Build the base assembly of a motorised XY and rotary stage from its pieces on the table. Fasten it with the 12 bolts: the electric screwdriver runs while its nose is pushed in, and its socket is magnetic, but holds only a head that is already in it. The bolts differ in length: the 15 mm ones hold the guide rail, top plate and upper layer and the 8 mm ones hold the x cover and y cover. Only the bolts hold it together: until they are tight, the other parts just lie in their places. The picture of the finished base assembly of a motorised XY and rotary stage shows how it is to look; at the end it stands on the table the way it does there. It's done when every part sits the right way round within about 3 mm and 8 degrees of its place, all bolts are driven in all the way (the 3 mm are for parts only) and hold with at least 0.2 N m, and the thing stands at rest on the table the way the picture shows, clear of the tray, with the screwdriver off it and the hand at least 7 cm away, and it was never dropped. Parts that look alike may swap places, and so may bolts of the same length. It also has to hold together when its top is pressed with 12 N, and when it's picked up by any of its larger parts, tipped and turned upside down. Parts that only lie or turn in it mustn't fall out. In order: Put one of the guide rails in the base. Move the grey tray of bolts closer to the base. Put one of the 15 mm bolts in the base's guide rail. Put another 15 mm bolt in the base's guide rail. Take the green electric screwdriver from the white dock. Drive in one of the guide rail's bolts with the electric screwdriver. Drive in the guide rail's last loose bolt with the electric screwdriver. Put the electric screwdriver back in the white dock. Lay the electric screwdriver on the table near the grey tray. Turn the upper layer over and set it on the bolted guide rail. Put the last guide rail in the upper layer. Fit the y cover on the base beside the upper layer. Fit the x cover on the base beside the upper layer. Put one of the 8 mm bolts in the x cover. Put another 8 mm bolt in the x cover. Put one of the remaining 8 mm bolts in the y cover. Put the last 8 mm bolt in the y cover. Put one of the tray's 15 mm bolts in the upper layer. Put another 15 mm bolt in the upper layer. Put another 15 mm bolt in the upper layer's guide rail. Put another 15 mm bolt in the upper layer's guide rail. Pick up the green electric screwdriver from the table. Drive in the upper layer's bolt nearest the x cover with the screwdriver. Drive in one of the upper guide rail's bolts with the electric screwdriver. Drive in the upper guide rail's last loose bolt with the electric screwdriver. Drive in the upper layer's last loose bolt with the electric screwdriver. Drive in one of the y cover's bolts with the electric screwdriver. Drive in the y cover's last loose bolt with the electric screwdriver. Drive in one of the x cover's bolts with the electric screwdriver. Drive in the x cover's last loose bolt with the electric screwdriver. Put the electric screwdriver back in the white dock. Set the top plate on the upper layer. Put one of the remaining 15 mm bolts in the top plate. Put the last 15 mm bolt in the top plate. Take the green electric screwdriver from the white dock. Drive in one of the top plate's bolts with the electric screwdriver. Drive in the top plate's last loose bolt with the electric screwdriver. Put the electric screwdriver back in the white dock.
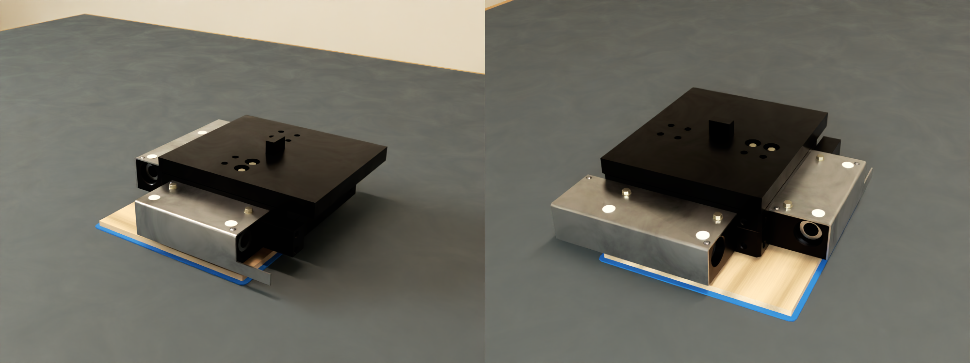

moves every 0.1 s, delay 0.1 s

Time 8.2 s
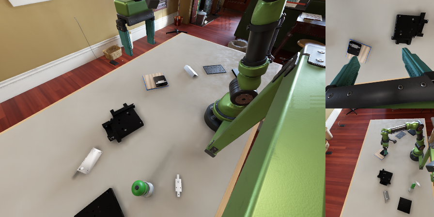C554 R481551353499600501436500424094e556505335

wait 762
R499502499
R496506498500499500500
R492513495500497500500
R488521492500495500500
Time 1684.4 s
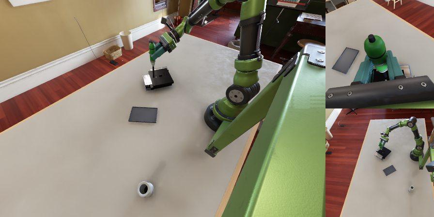C554 R486583397420552469463498593031e559510357

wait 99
R500504500
R500503500
R500500500
R500498500
R500495500
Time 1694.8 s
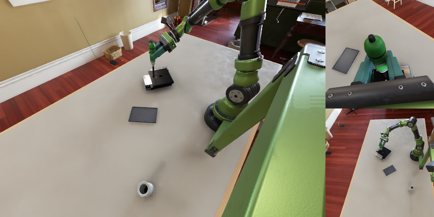C554 R485583397421553469463498593031e559509356

R500493499
R500489496500499500500
R500490490500498500500
R500492482500496500500
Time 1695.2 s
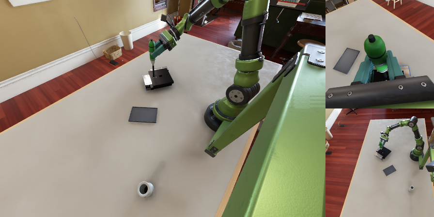C554 R486580396421553469463498593031e560509355

R500494473500495500500
R500494464500493500500
R500494457500491500500
R499494453499490500500
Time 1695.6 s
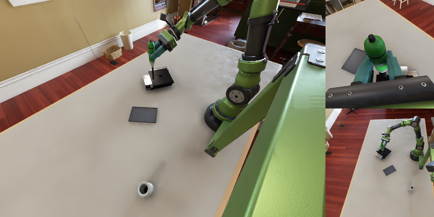C554 R486577385424553464456497590031e563506349

R499494452499490500500
R500494451500490500500
R500494450500490500500
R500494451500490500500
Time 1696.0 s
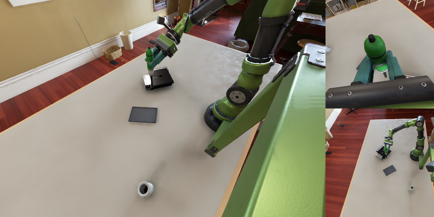C554 R485575363430553453443498582031e568503340

R500493451500490500500
R500493451499490500500
R501493452499490500500
R501493452500491500500
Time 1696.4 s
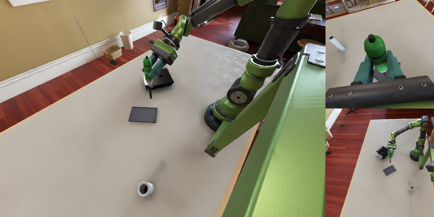C554 R485572339439553441430498571031e574502332

R501494452500491500500
R501494452500490500500
R500493452499490500500
R500493452499490500500
